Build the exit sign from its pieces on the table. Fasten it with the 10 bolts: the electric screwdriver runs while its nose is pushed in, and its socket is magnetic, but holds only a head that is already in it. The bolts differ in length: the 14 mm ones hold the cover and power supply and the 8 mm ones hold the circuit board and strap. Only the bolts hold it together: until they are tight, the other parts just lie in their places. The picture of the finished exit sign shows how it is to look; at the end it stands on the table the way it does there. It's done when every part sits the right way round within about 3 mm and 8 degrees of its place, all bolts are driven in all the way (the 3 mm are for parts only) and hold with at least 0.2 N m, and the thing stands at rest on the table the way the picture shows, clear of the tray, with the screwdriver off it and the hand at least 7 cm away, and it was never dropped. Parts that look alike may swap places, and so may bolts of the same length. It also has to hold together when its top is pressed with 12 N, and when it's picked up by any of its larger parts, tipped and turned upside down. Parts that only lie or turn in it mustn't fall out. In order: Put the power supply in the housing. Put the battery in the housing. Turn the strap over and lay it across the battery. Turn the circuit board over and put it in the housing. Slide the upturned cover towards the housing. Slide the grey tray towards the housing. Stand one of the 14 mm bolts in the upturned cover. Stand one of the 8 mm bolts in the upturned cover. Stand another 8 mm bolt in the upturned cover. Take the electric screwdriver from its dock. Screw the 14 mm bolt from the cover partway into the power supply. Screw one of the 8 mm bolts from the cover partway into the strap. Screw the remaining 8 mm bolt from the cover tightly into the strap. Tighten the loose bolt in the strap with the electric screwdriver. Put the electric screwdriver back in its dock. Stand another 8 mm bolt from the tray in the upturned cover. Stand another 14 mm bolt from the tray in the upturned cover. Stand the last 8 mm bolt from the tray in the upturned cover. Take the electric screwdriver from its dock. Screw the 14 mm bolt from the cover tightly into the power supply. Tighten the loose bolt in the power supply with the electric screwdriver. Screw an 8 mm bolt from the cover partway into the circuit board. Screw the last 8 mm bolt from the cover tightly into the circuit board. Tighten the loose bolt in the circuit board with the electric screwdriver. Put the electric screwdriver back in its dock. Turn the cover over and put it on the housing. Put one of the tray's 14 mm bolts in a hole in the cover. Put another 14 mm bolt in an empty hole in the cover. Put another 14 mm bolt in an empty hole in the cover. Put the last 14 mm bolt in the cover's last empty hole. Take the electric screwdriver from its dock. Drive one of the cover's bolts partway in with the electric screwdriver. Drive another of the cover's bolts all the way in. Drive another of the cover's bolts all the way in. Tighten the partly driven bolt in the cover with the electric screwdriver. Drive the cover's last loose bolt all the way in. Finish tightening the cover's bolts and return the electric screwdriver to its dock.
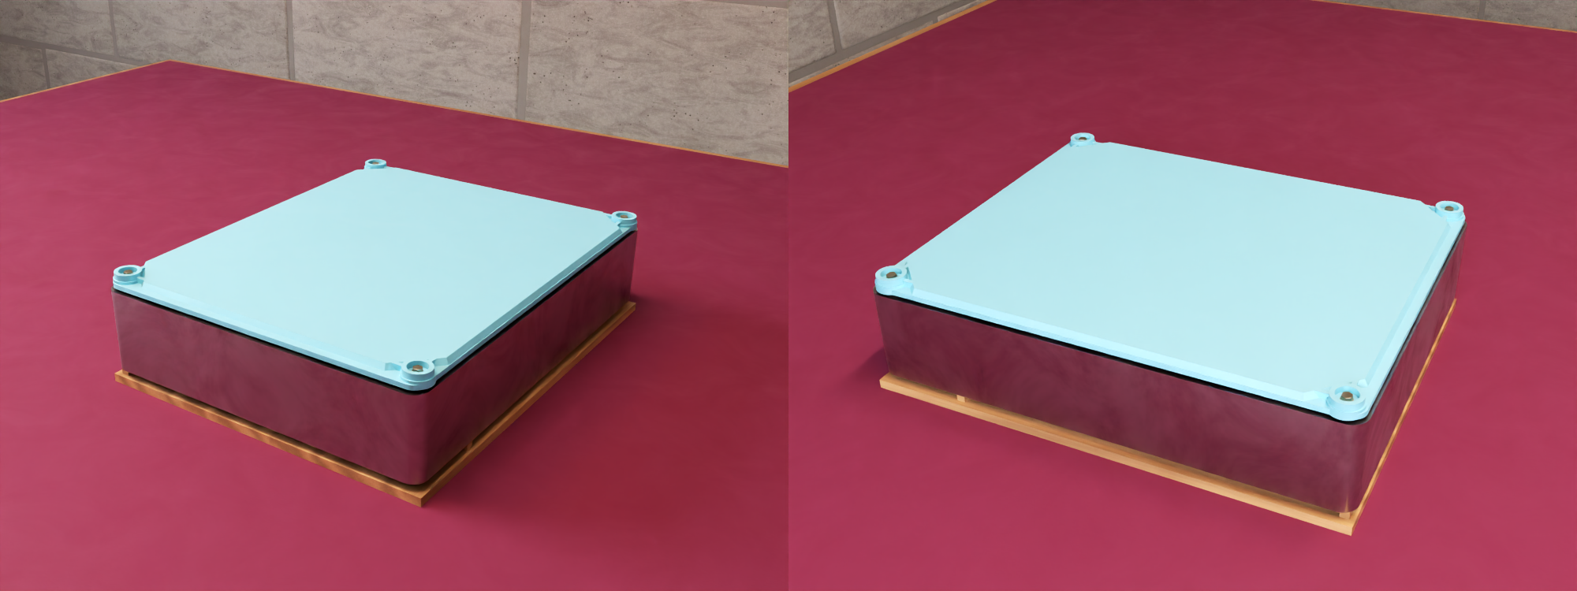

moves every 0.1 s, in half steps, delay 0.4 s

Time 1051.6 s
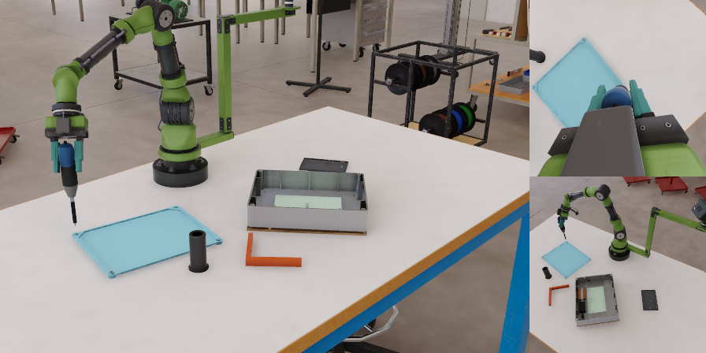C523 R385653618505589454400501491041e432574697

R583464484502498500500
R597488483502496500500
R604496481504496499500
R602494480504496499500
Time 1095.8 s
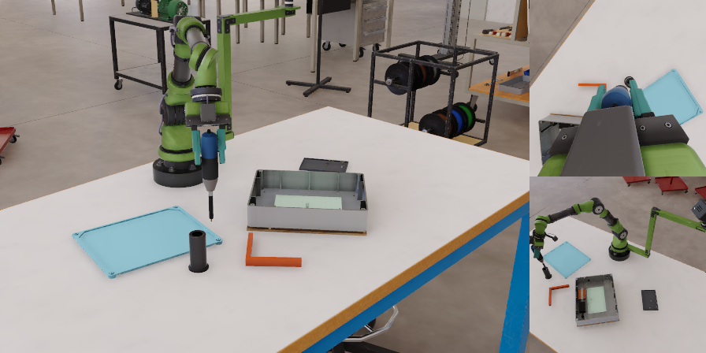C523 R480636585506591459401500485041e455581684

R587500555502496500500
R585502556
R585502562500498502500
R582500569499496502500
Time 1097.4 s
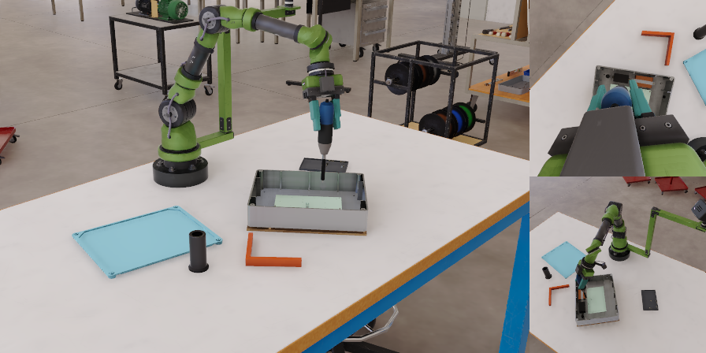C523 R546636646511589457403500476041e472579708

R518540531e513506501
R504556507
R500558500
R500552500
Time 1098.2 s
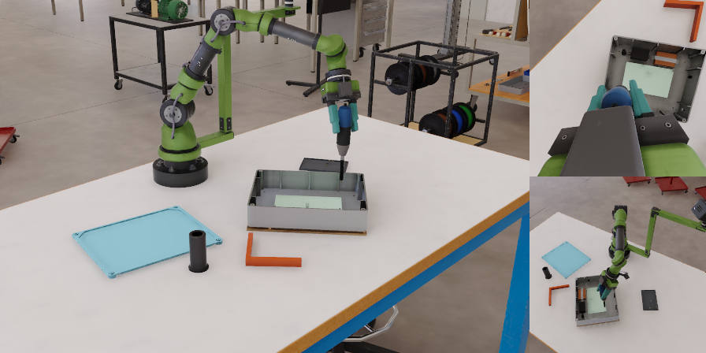C523 R558649666512588455403500474041e478581712

hold
hold
hold
hold
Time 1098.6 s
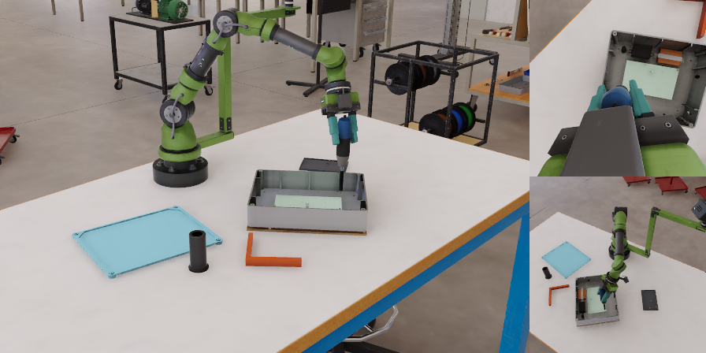C523 R558654666512588455403500474041e479582711

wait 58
R499502502
R499506502
R499508502
R499510502
R499508504
R499506504
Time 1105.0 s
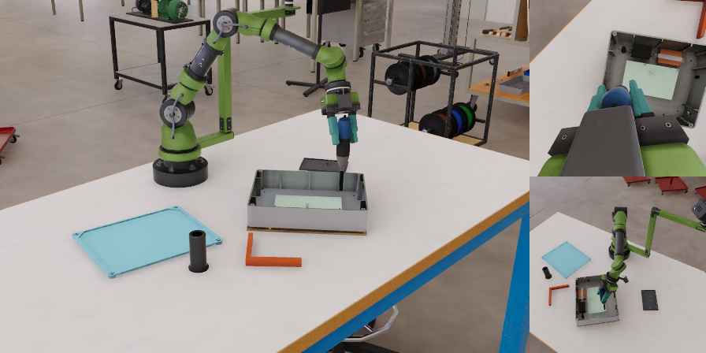C523 R558655666512588455403500474041e479582711

R499506502
R498506499
R498504499
R498502500
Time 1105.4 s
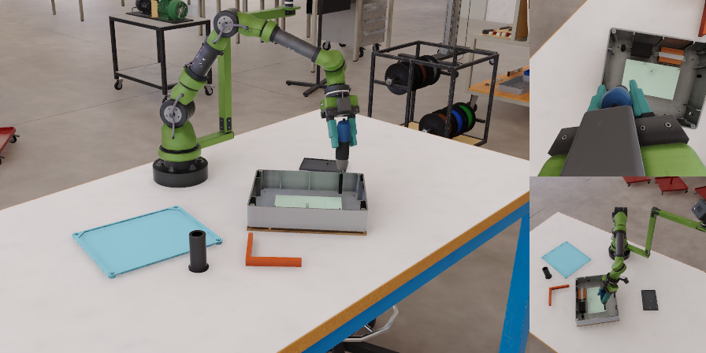C523 R558657666512588455403500474041e479582712

R500502500
R500502500
R500504500
R500504500
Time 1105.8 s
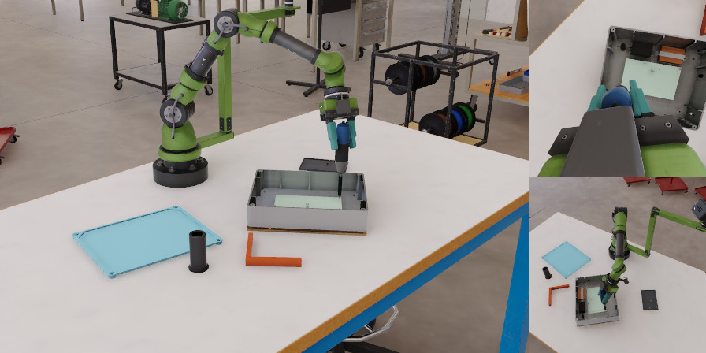C523 R557658666512588455403500474041e479582712

R499504502
R500498500
hold
R500498500
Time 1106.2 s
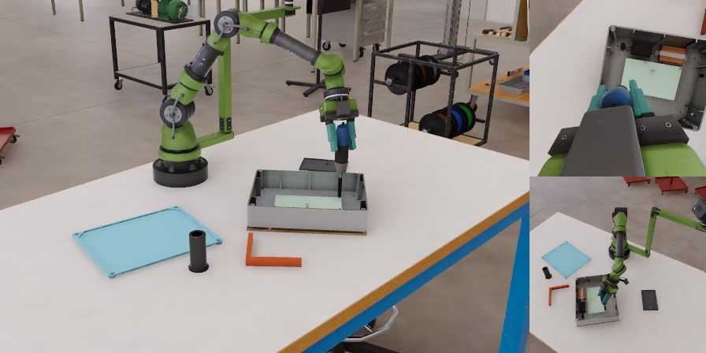C523 R557659666513588455404500474041e479582711

hold
hold
hold
hold
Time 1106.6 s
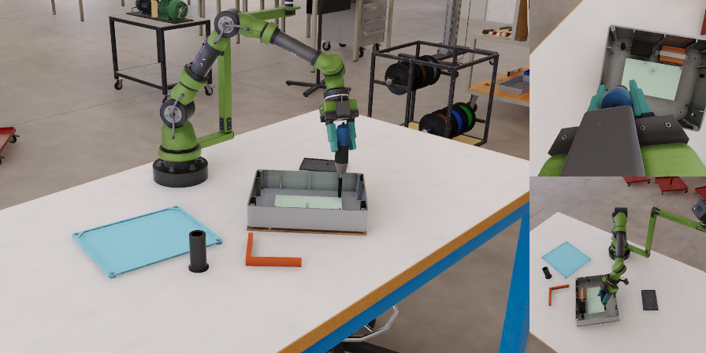C523 R557659666513588455403500474041e479582711

hold
R498500500
hold
R499502502
R500504502
R499508502
R498510500
R498510500
R498510500
R499510502
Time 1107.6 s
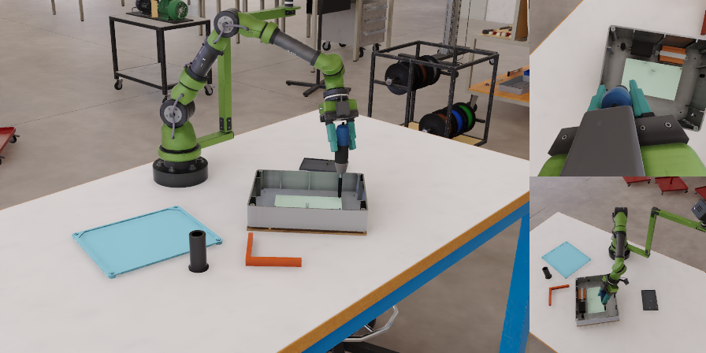C523 R557659667513588455404500474041e479582712

hold
hold
hold
hold
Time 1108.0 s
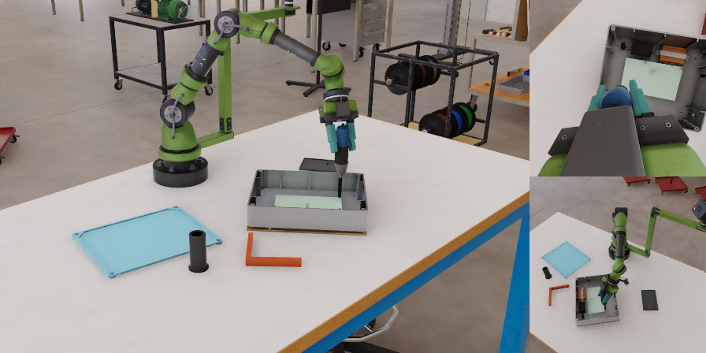C523 R557660667513588455404501474041e479582712

R498508500
hold
hold
hold
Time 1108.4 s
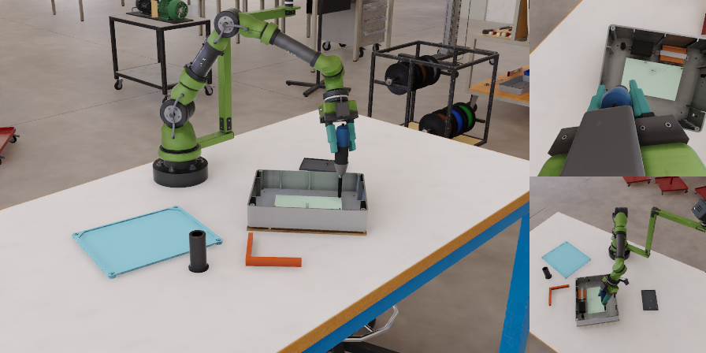C523 R557660667513588454404501474041e479582712

hold
hold
R498508500
R498510500
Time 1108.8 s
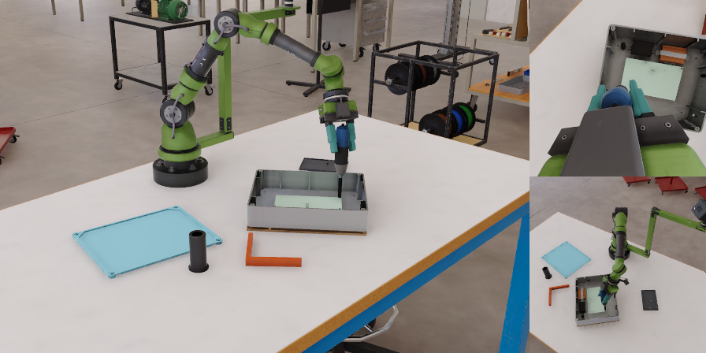C523 R557660667513588454404501474041e479582712

hold
hold
hold
hold
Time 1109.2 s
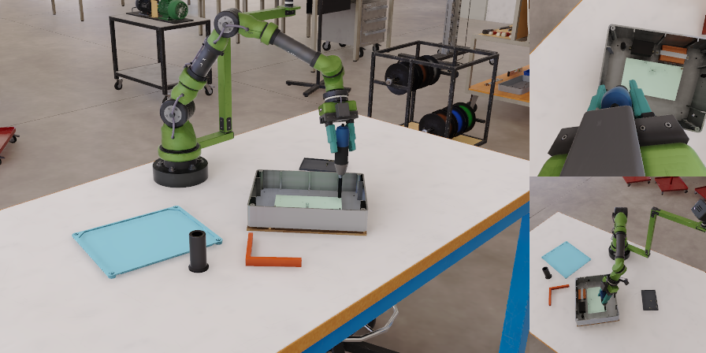C523 R557660667513588454404501474041e479582712

hold
R499508502
R499510502
hold
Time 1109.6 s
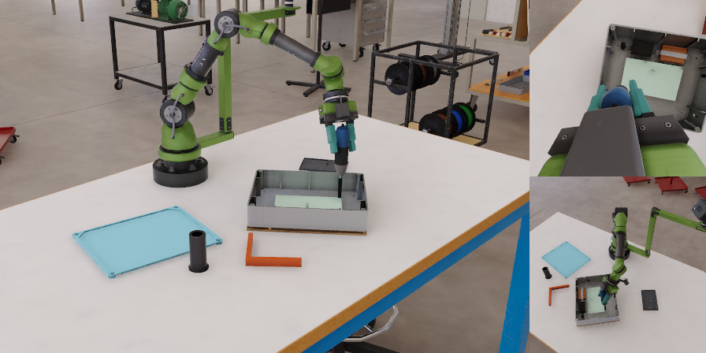C523 R557661667513588455404501474041e479582712

hold
hold
hold
hold
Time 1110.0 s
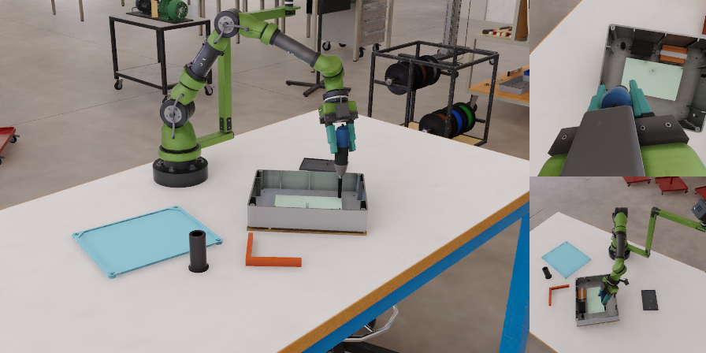C523 R557661667513588454404501474041e480582712

hold
hold
hold
hold
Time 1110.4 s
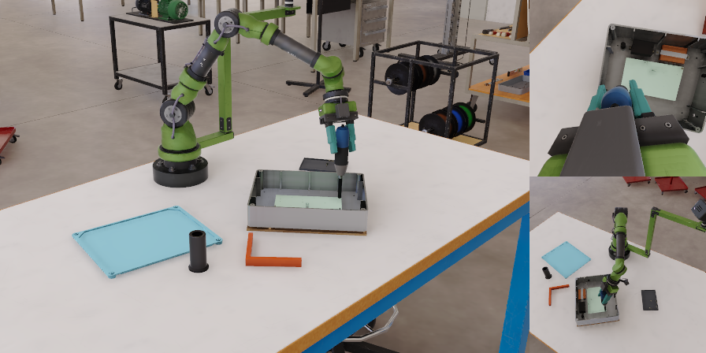C523 R557661667513588454404501474041e480582712

hold
R499508502
hold
hold
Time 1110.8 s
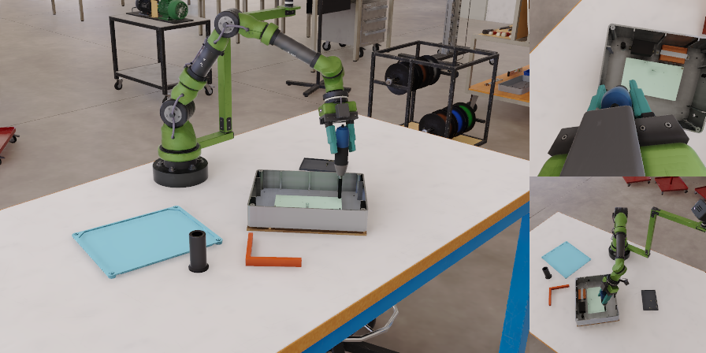C523 R557661667513588454404501474041e480582712

hold
hold
hold
hold
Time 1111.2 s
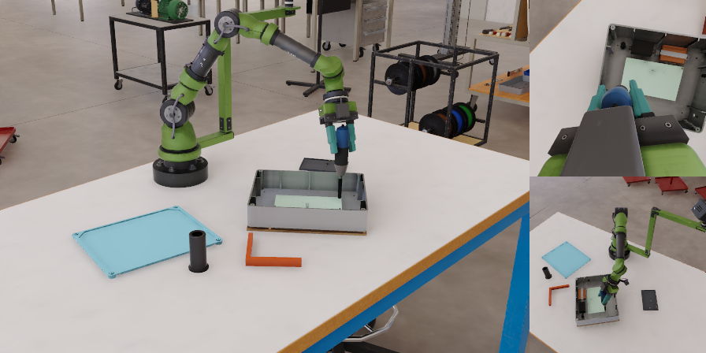C523 R557661667513588454404500474041e480582712

hold
hold
hold
hold
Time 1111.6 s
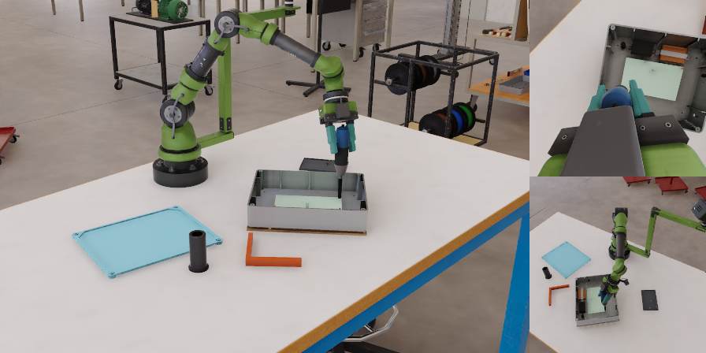C523 R557661667513588454404500474041e480582712

hold
hold
hold
hold
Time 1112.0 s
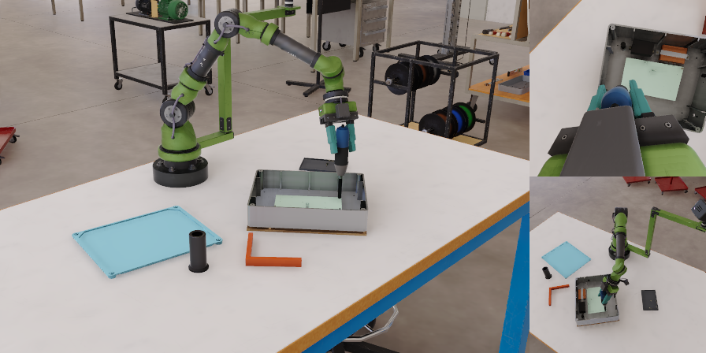C523 R557661667513588454404500474041e480582712

hold
hold
hold
hold
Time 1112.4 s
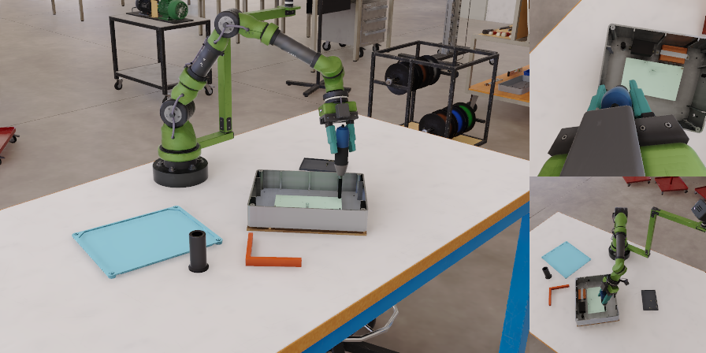C523 R557661667513588454404500474041e480582712

hold
hold
hold
hold
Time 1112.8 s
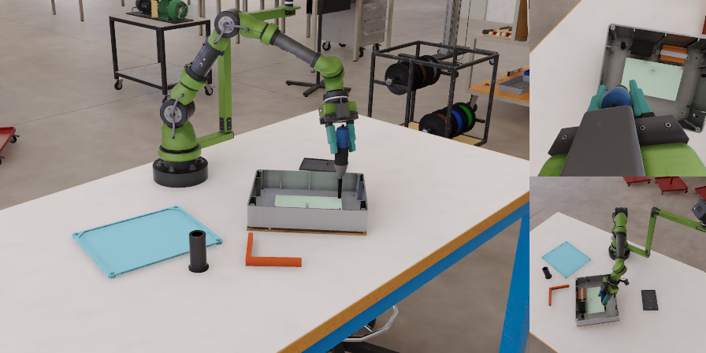C523 R557661667513588454404500474041e480582712

hold
hold
hold
hold
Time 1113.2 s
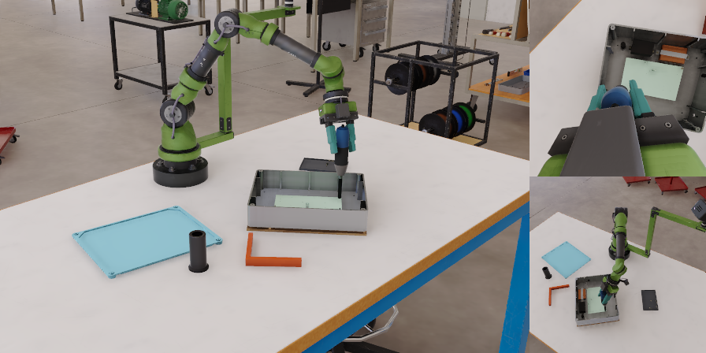C523 R557661667513588454404500474041e480582712

hold
hold
hold
hold
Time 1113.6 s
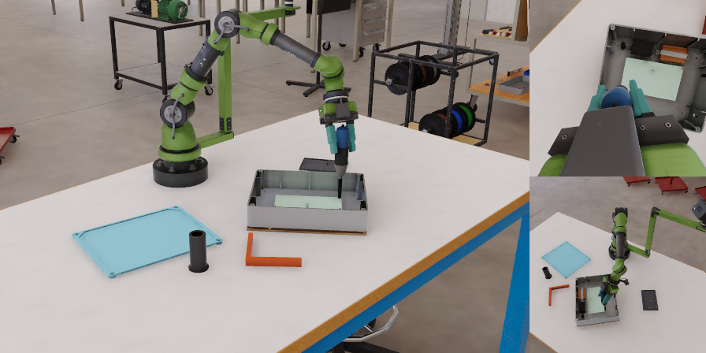C523 R557661667513588454404500474041e480582712

hold
hold
hold
hold
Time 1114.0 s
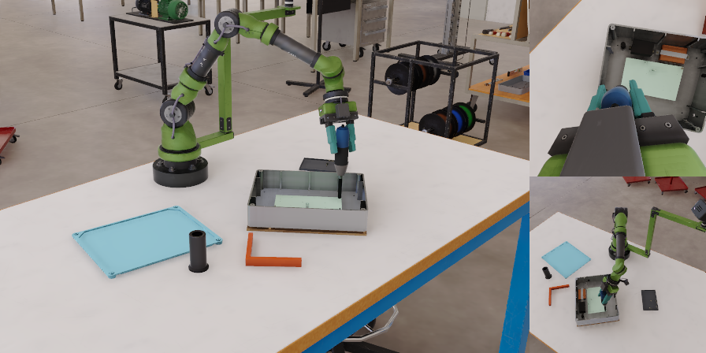C523 R557661667513588454404500474041e480582712

hold
hold
hold
hold
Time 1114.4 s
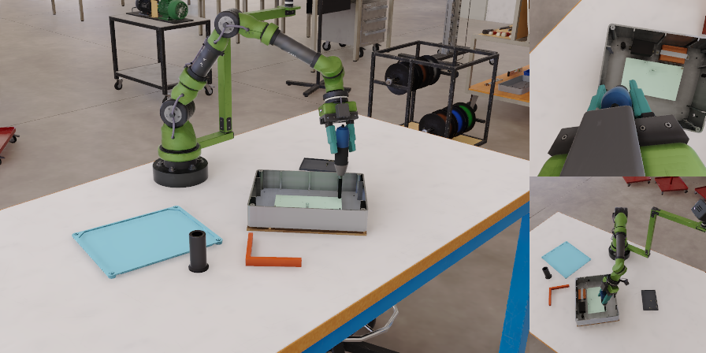C523 R557661667513588454404500474041e480582712

hold
hold
hold
hold
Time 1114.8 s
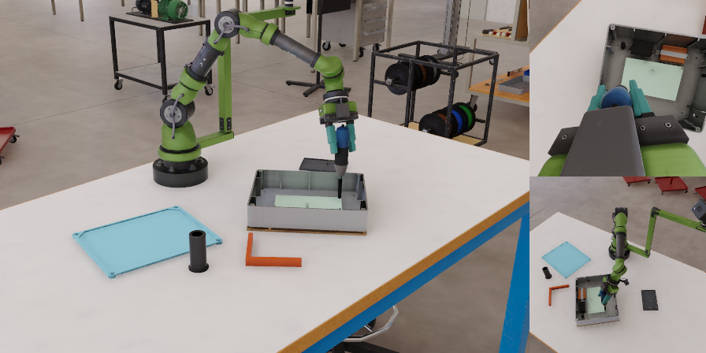C523 R557661667513588454404500474041e480582712

hold
hold
hold
hold
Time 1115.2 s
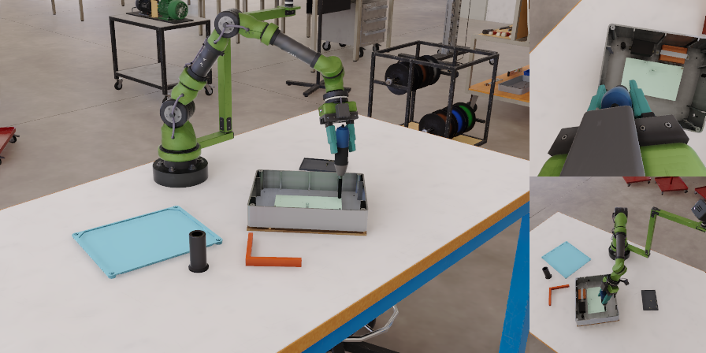C523 R557661667513588454404500474041e480582712

R500506502
R502498501
R502488501
R502478500
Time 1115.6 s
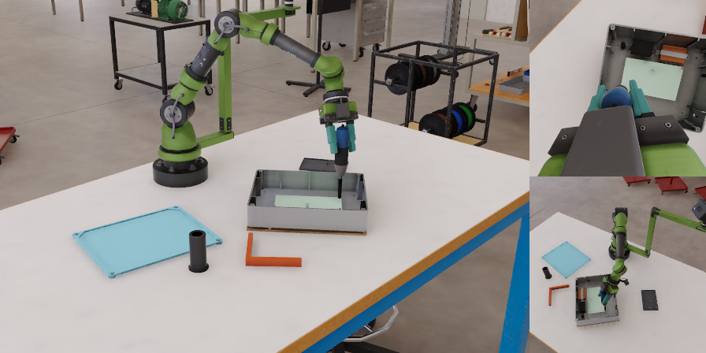C523 R557661667513588454404500474041e480582712

R502460500
R501436498
R492428494
R458444477
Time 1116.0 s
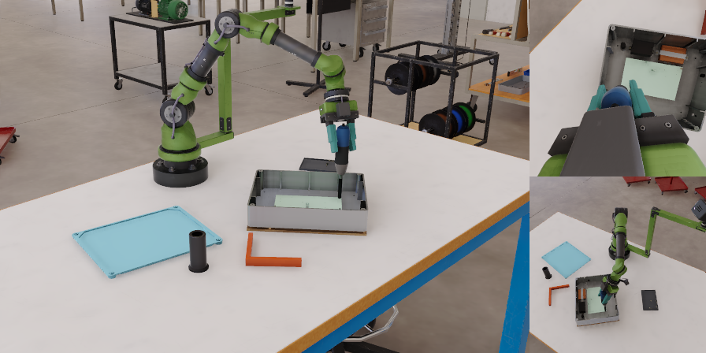C523 R558660667512588454403500474041e480582712

R423470461
R403488455
R397496455
R399498454
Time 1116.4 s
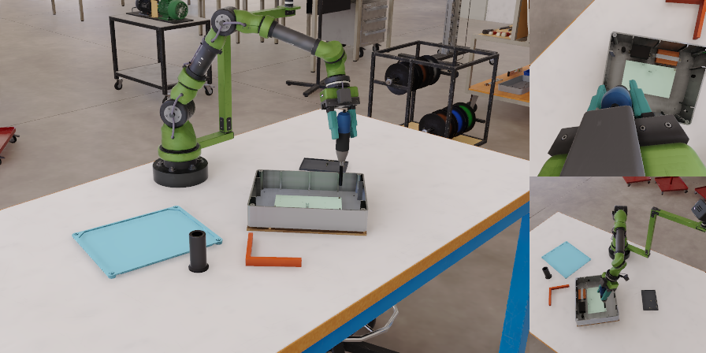C523 R556647666513588455404500474041e474579712

R405500455
R407500456
R414504457
R435522468
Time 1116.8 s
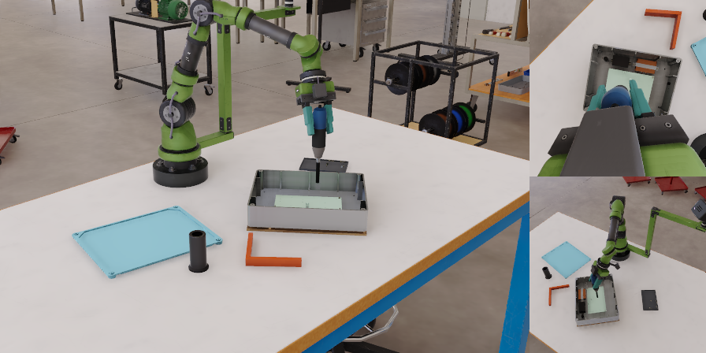C523 R538645657513588455404501474041e461574713

R458540481
R480540493
R495530497
R502514500
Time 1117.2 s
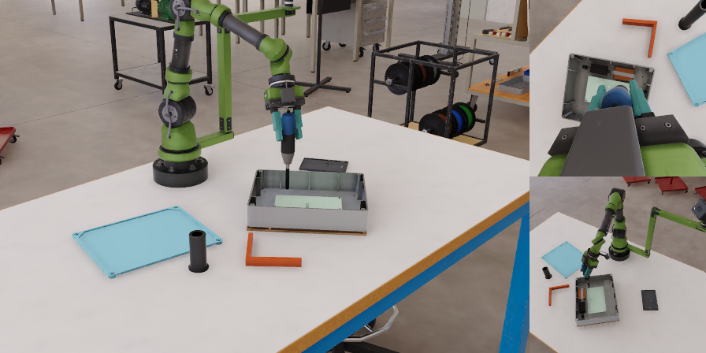C523 R516646646513588455404500474041e448571715

hold
hold
hold
hold
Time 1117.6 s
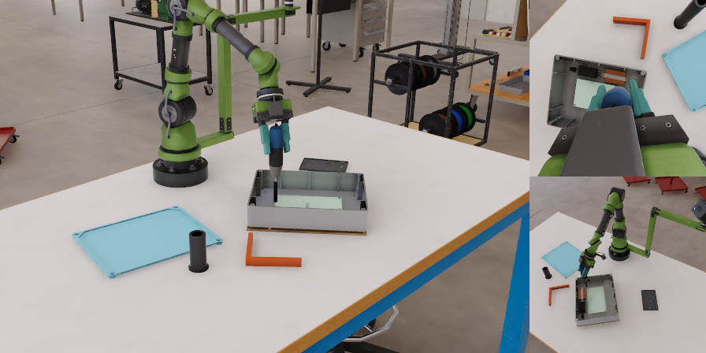C523 R512654645512588455403500474041e449571714

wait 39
R500500502
R500508502
R500514502
R499514502
R499512502
hold
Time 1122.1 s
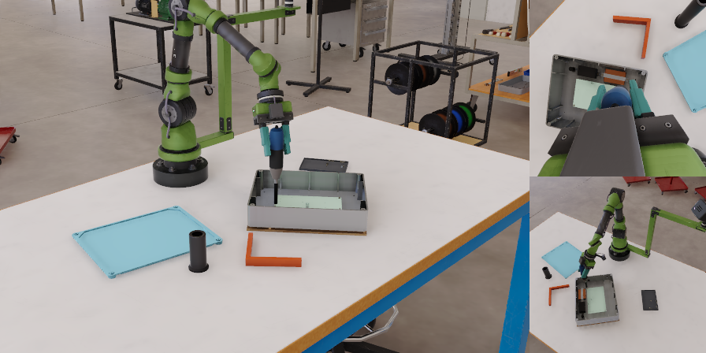C523 R512655645512588455403500474041e450571714

hold
hold
hold
hold
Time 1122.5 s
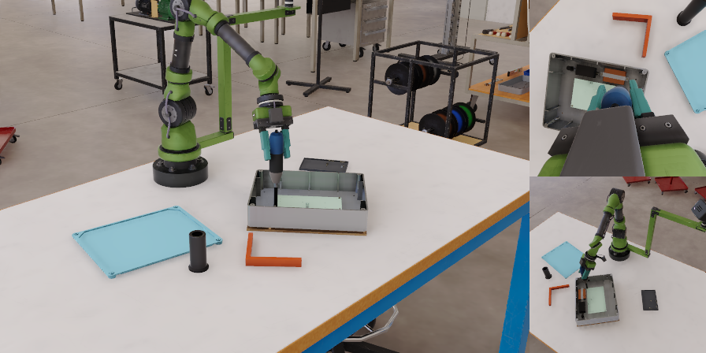C523 R512658645512588455404500474041e450571713

hold
R500500500
R500504500
R500508500
R500508500
R500510500
R498510500
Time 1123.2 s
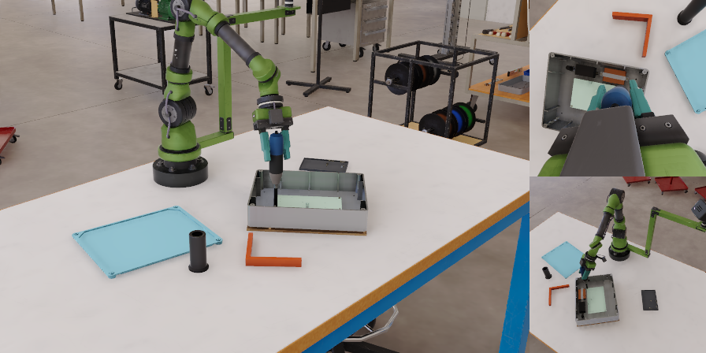C523 R512659645512588455404500474041e451572713

R499510502
R497512503
R499512502
R499514502500500498500
